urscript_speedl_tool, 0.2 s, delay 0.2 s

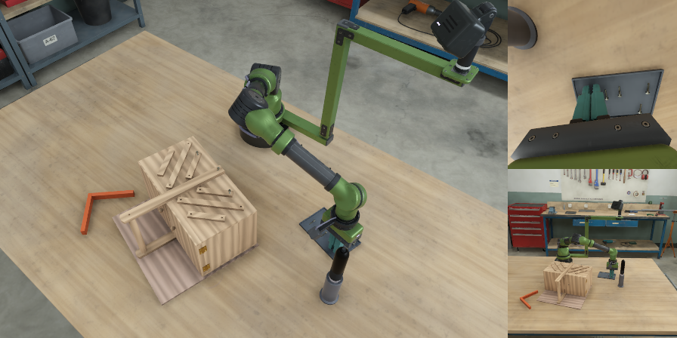R 216 970 565, 0 100 0, -65 0 76, 6. Camera 1745, 0 76 65, 100 0 0

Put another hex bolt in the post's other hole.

speedl(in_tool([0.012, 0.009, -0.069, 0.01, 0.09, 0.02]), a=5)
rq_move(255)
